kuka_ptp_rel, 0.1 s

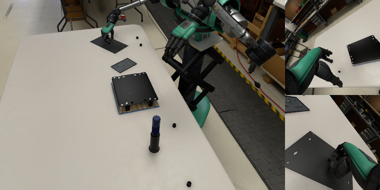R joints -30 61 27 103 84 -44 -30, 418 -460 18, 7 2 -100, 94 33 7, 6, tips 18 32 106, 18 63 108, 6 43 74, -9 40 66, -21 39 60. L joints 41 75 2 130 77 -98 38, 416 308 340, 0 0 -100, -100 0 0, 96, tips 15 12 123, 21 -106 124, 4 -106 125, -13 -107 122, -28 -104 102. Torso joints 230. Base. Camera 965 905 819, -39 -62 -68, -85 53 1

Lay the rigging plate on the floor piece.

R: PTP_REL {A1 0.76, A2 -0.09, A3 -1.42, A4 -0.70, A5 -0.04, A6 0.74, A7 -0.46}
R: GRIP(6.5)
